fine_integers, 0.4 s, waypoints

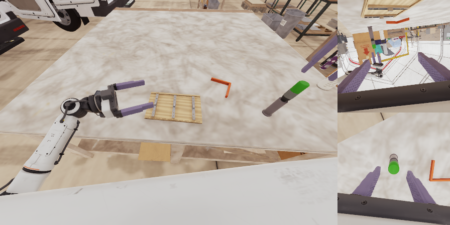R 435 -594 268, -2 2 -100, 66 75 0, 70. L 484 53 181, 26 -96 -7, 96 26 0, 128. Base. Camera 141 -8 525, 56 -6 -82, -11 -99 0
43536,-59419,26838,-11063,-29136,-171,7019,48417,5293,18150,10536,13797,-9848,12772,0,0,0

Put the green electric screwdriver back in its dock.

done
